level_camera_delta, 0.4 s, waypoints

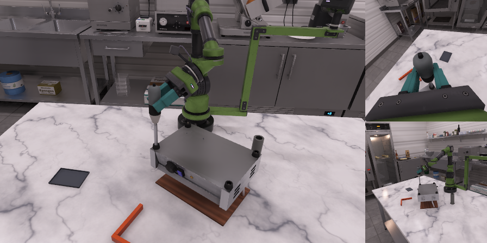R -71 345 649, -76 52 -39, -45 0 89, 36. Camera 666, 1 53 85, 100 -2 0

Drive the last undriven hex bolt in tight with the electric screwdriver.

R500505501501500499464
